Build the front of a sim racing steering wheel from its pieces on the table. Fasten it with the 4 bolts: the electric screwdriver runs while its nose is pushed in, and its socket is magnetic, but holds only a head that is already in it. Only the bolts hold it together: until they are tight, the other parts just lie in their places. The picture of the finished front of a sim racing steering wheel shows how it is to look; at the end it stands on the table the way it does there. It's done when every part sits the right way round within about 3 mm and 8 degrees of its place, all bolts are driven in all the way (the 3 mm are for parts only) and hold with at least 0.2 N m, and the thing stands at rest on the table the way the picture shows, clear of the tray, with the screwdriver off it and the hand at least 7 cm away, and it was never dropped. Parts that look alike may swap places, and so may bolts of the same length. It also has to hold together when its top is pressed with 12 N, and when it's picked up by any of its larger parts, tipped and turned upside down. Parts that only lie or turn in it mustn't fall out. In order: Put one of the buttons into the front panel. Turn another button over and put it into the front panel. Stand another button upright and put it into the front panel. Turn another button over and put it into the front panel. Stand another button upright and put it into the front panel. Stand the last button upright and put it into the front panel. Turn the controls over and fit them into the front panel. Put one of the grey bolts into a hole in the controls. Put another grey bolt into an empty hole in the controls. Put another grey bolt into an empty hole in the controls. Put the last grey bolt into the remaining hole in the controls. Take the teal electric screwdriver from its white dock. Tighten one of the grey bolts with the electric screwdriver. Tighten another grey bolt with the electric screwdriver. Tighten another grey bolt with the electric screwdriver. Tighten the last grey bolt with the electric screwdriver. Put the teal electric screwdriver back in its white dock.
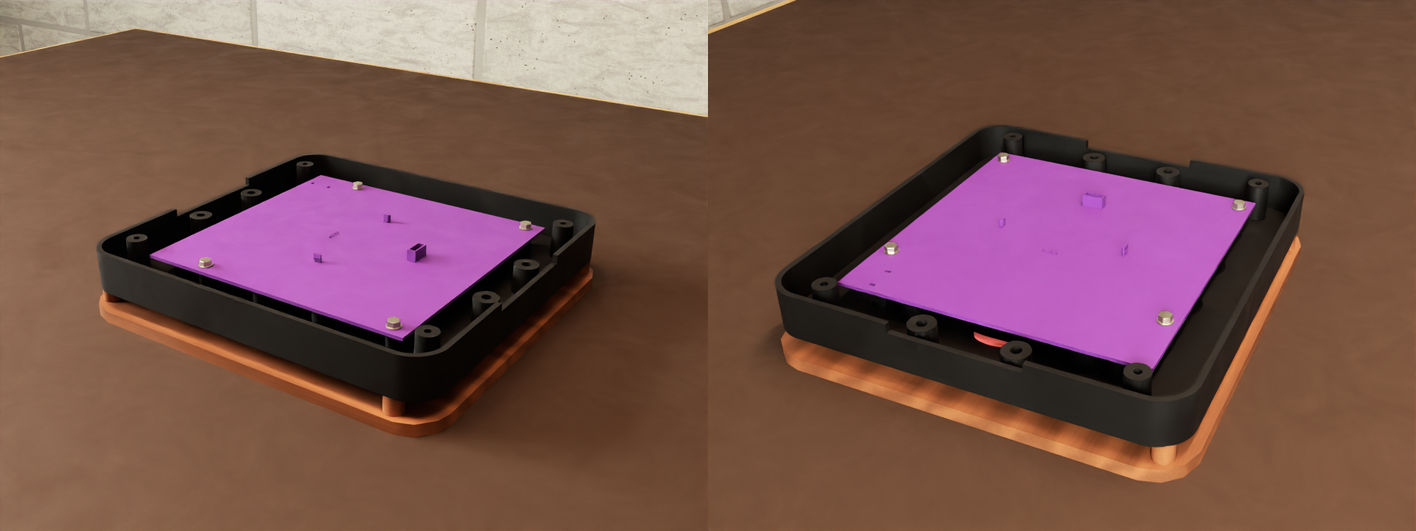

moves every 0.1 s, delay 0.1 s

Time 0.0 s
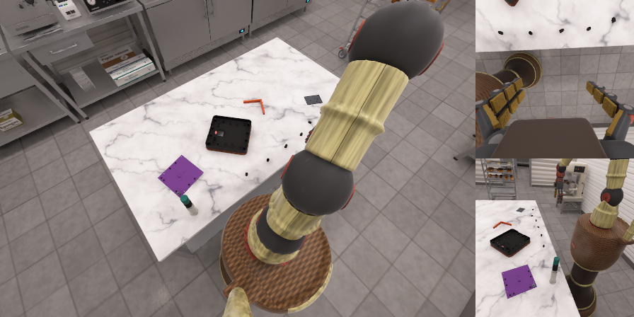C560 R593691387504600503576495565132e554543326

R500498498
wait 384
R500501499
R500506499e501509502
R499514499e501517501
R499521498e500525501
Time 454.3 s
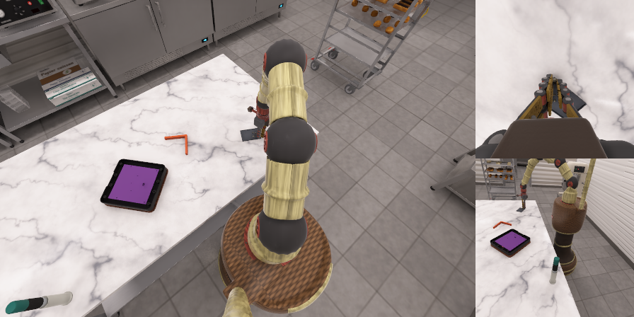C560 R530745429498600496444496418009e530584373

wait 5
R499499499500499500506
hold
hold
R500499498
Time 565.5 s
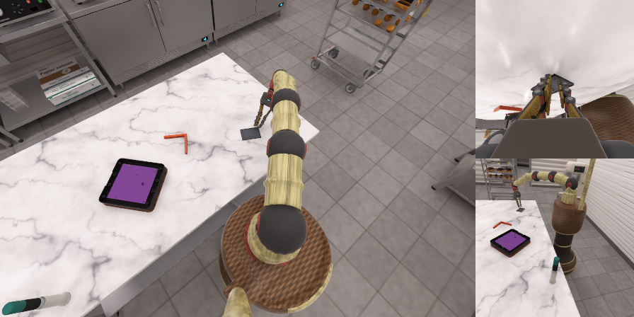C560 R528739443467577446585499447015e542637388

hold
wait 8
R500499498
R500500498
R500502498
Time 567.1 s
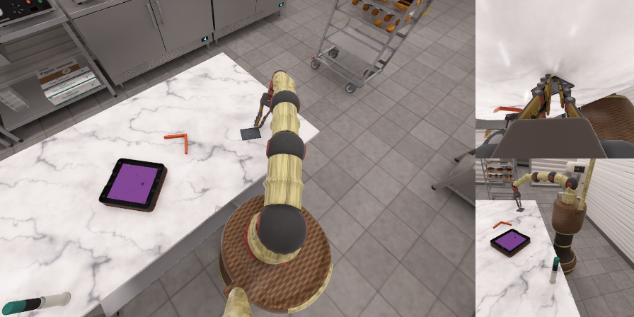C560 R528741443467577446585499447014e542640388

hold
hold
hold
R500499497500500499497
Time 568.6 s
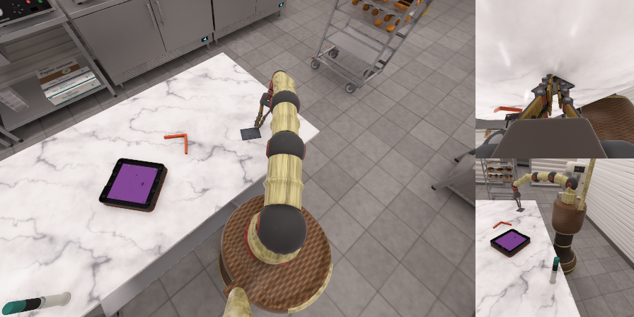C560 R528741443467577446585499447008e542640388

R497492496500499499500
R491484491501497499500
R482478484503494498500
R474474475505491498500
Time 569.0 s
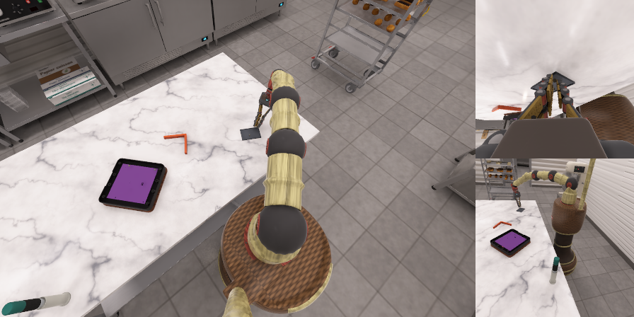C560 R526738441469578445586499449008e541635387

R467474468506489497500
R463478465506487497500
R459482465506486497500
R458486464506486497500
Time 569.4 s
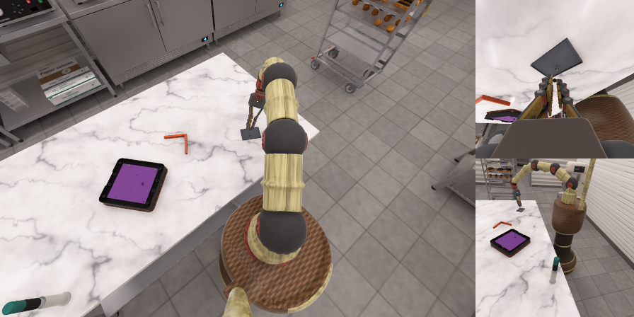C560 R514730429480583448593499463008e531609384

R459486463506487497500
R458487464506487498500
R457487465506487498500
R456489465506486499500e464472482
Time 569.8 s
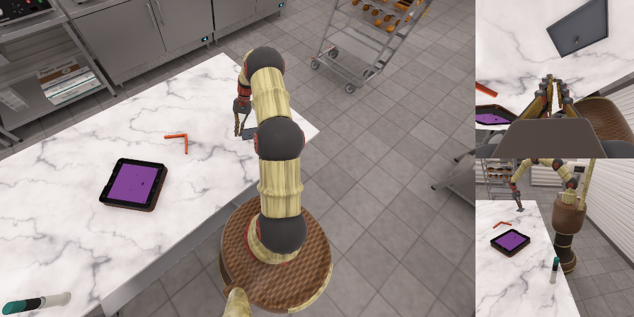C560 R500726417492588453598498478008e517591375

R456490464506487499500
R457490464507487500500
R459492463507487500500
R458490464507487500500
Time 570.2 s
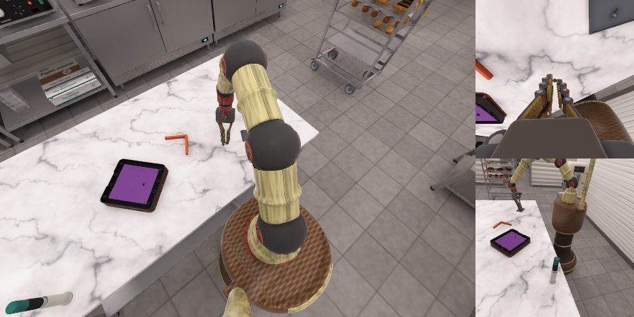C560 R481725401502592462600497499008e504580366

R458491464506487500500
R457493462506487501500
R457493461506487501500
R458494462506487502500
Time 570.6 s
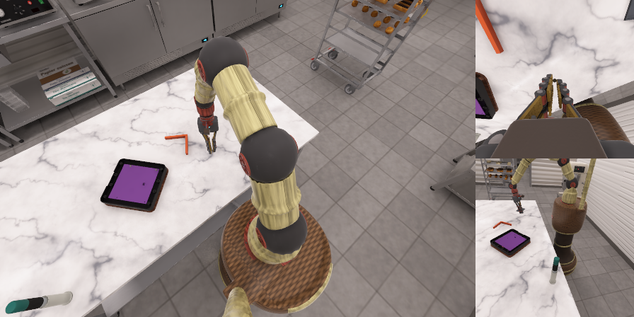C560 R464723387509596472598496517008e492572354

R459497463506487502500
R459499464506487503500
R457498464506487503500
R457496463506487503500
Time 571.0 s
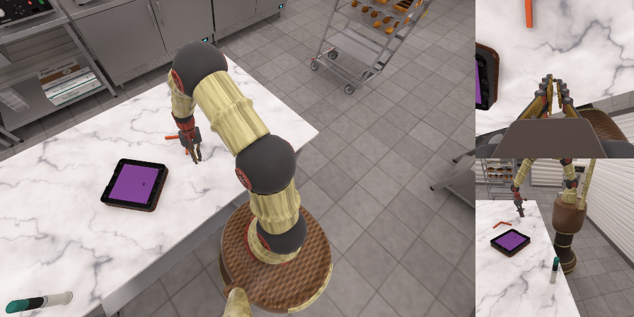C560 R448722373511598482594496535008e481567342

R456495462506487503500
R458497462506487504500
R459500464506487504500
R459501465505487504500
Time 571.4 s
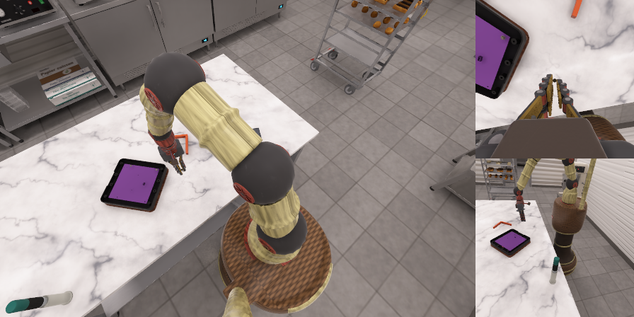C560 R433721361510599492587495549008e472564329

R457501464505487505500
R457503463505487505500
R459504463505487505500
R459506464504487506500
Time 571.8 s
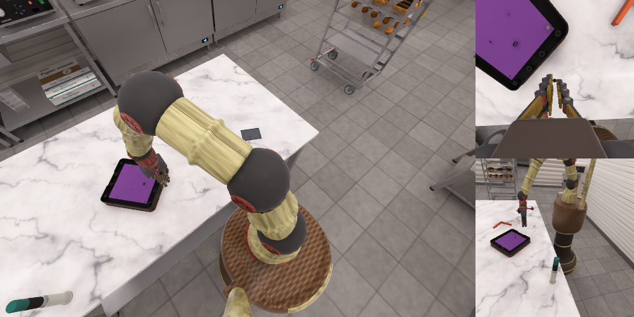C560 R413723345505600503575494566008e464564318

R459507465504487506500
R461511466504487506500
R463513469504488505500
R472515477503491504500
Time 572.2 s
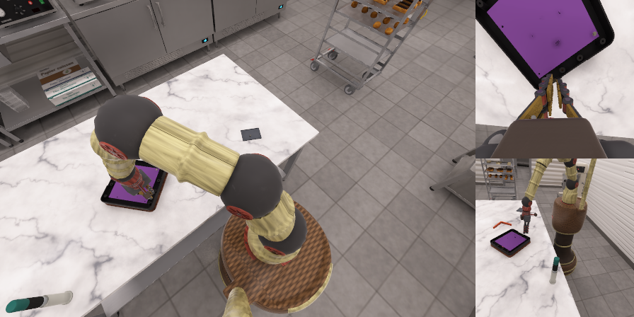C560 R397728331497600509562494578008e456568309

R481513486501494503500
R493510494500497503500
R499505498
R502501500500500501500
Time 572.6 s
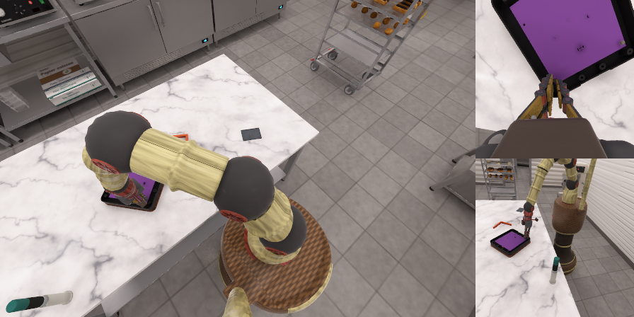C560 R390733326493599511557495582008e451573305

R501498500
R501498500
hold
hold
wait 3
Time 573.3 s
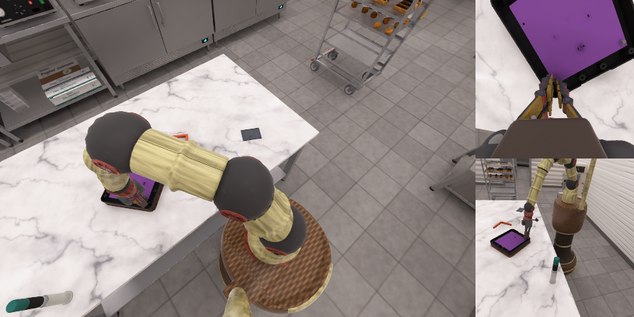C560 R390734326493599511557495582008e450574305

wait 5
R502499500500500502500
R503501501500499504500
R504502502500499504500
R503501502
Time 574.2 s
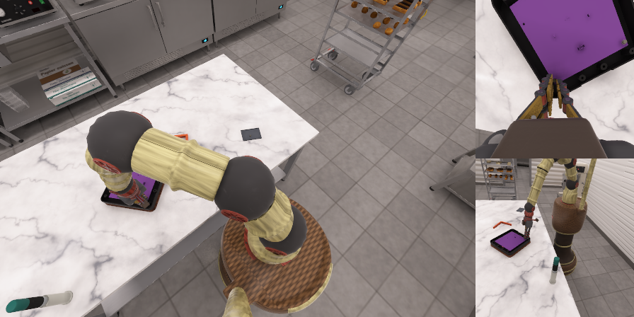C560 R390734326490599511556497583008e451573305

R503501500
R503502500
R502502500
R502502500
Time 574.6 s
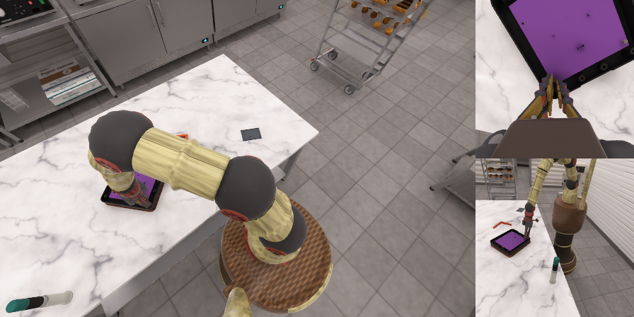C560 R391735327488599511556497583008e451574306

R502498500
hold
hold
hold
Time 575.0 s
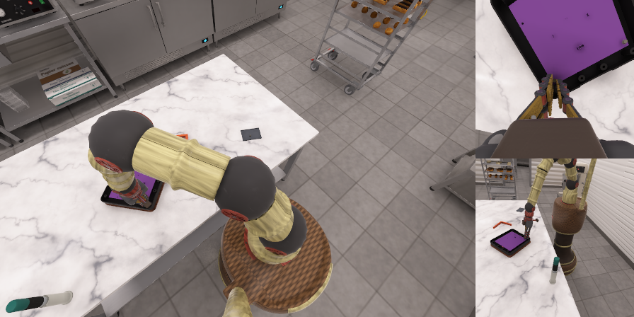C560 R391735327489599511556497583008e451574306

hold
hold
hold
R501499500
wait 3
R502500500
hold
R502499501
R501499501
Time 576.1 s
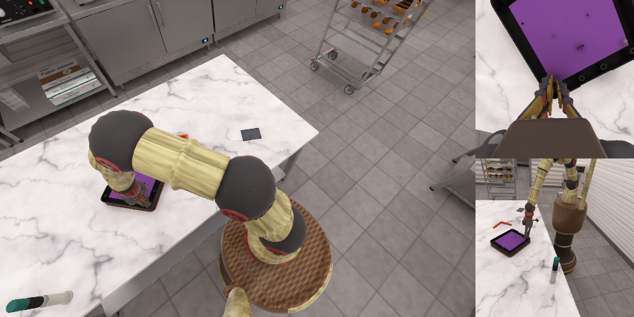C560 R391735327488599511556497583008e451574306

hold
hold
R501499499
hold
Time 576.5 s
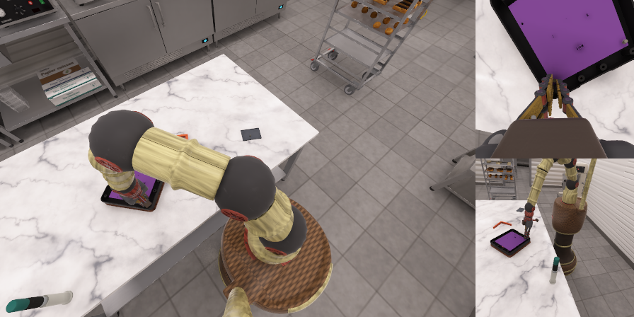C560 R391735327489599511556497583008e451574306

hold
hold
hold
hold
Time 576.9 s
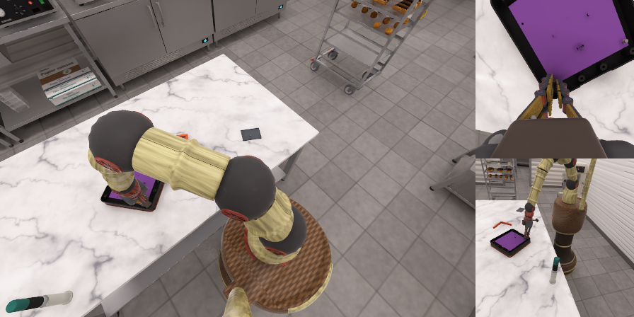C560 R391735327489599511556497583008e451574306

hold
hold
hold
hold
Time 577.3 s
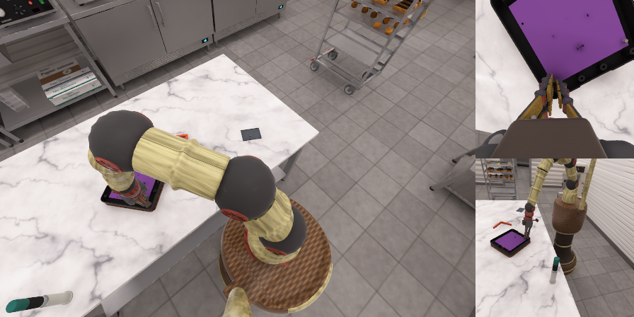C560 R391735327489599511556497583008e451574306

hold
R501499499
hold
R502499499
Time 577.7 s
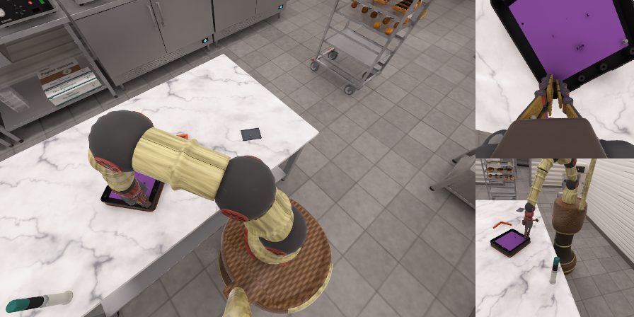C560 R391735327489599511556497583008e451574305

hold
R503499500
R503499501
R502499502
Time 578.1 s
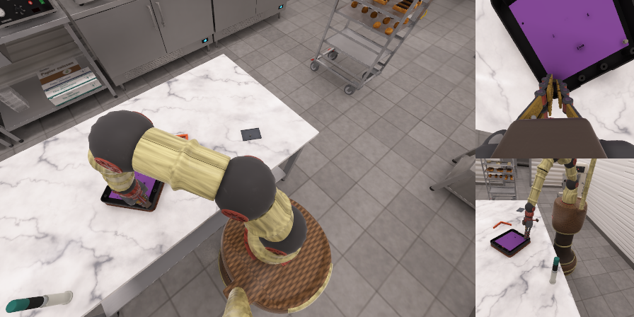C560 R391735327489599511556497583008e451574305

R501499502
R500499501
R499499500
hold
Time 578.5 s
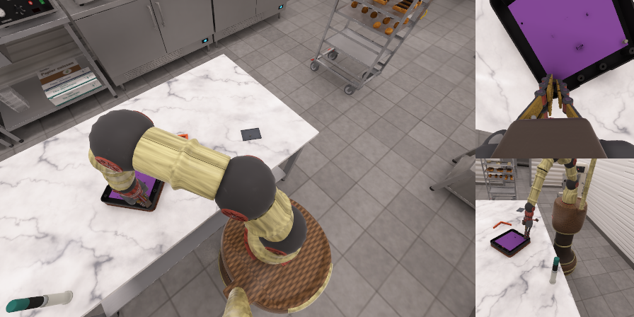C560 R391735327489599511556497583008e451574306

R500499499
hold
R501499499
hold
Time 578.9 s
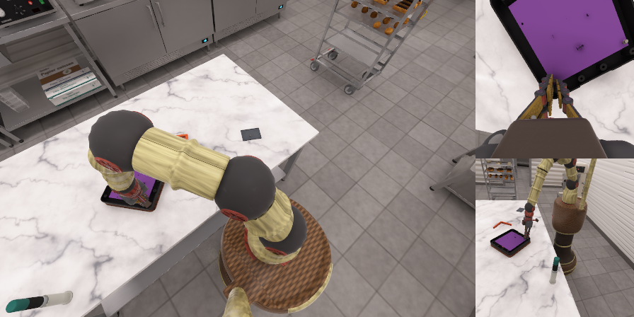C560 R390735327489599511556497583008e451574306

hold
R502498500
hold
hold
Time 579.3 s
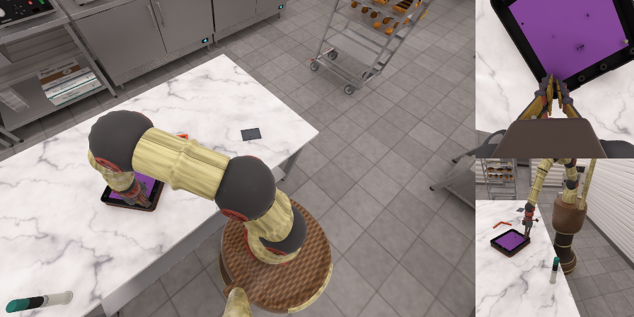C560 R391735327489599511556497583008e451574306

hold
hold
hold
hold
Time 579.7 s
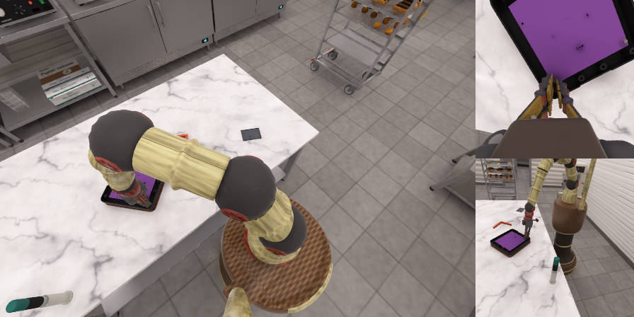C560 R391735327489599511556497583008e451574306

R501496500
R501495500
hold
hold
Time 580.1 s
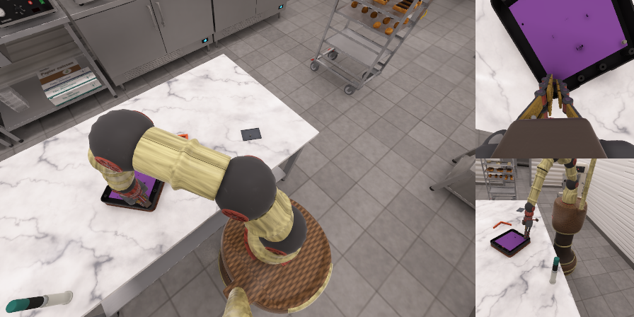C560 R391734327489599511556497583008e452573306

hold
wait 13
R501499500
R501500500
R501501500
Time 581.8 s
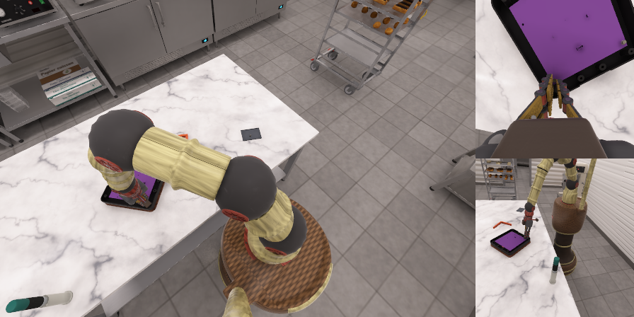C560 R391734327489599511556497583008e451573306

R501501499
R502501499
R502502499
R502502499
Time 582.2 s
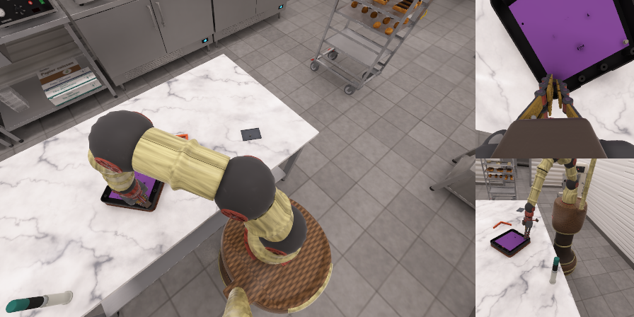C560 R391735327489599511556497583008e451574306

R502501499
R502500500
R502500500
R501498500
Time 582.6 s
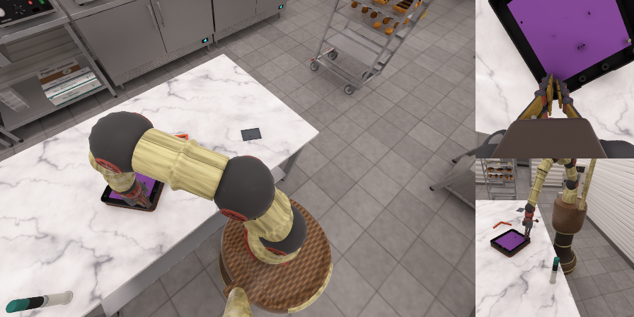C560 R391737327489599511556497583008e451575306

hold
hold
hold
hold
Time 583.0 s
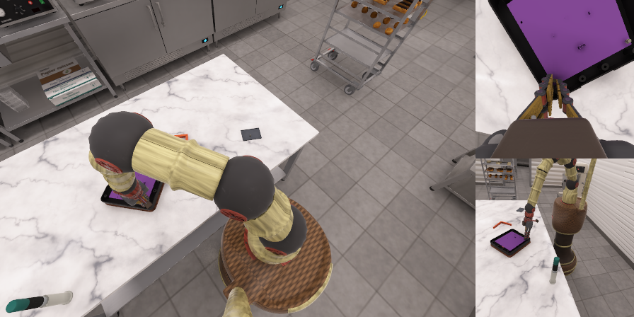C560 R391737327489599511556497583008e450575306

hold
hold
R501498499500500500507
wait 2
R502498500
hold
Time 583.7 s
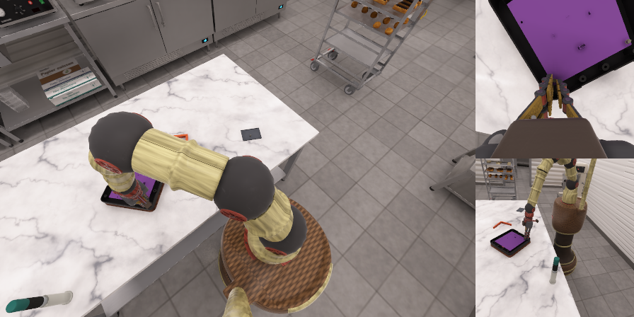C560 R391737327489599511556497583008e450575306

hold
hold
hold
hold
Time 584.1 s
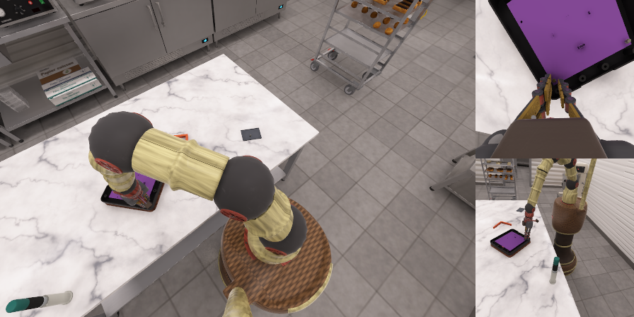C560 R391737327489599511556497583015e450575306

hold
hold
hold
hold
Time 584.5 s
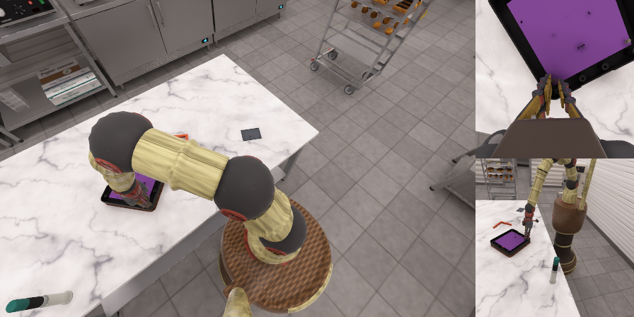C560 R391737327489599511556497583015e450575306

hold
hold
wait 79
R502496500
R504492501
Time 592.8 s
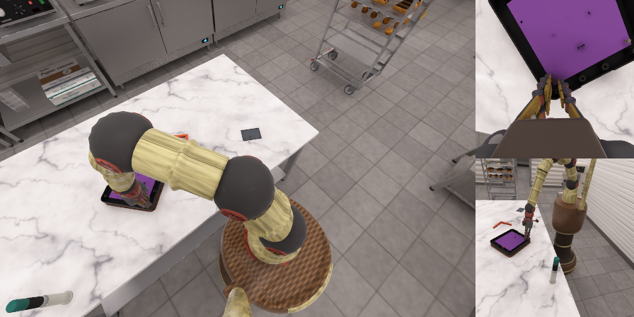C560 R391737327489599511556497583015e451575306

R508487504500498500500
R517481511500494499500
R526478520500489498500
R535479528500485498500
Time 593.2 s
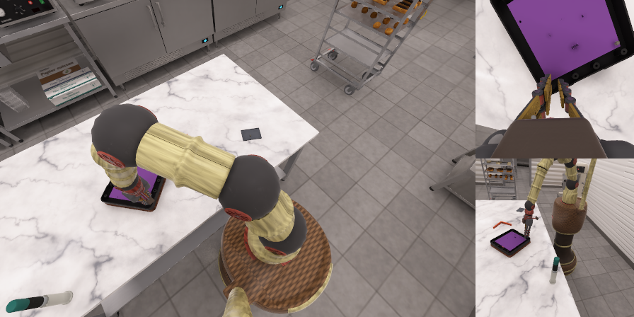C560 R395731330489599511552497586015e454571307

R542484534501484497500
R546488536501483497500
R546489537500483496500
R548491537500482496500
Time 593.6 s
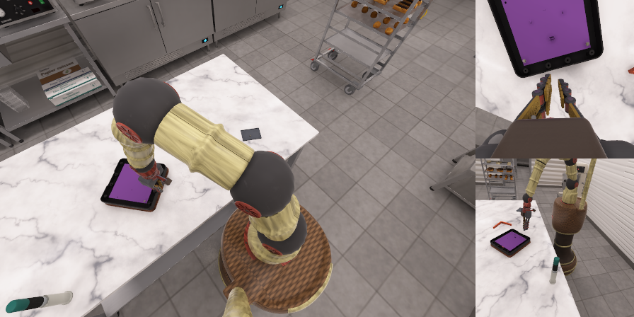C560 R411725343490599509531495595015e463564314

R548492537501482497500
R549494536501482497500
R548495538500483497500
R547498539500483496500
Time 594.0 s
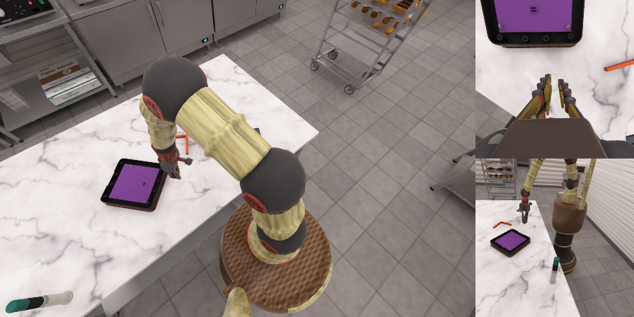C560 R430723358491599506506494600015e474560323

R547501540500482497500
R547502540500482497500
R549501539500482497500
R548500537500483497500
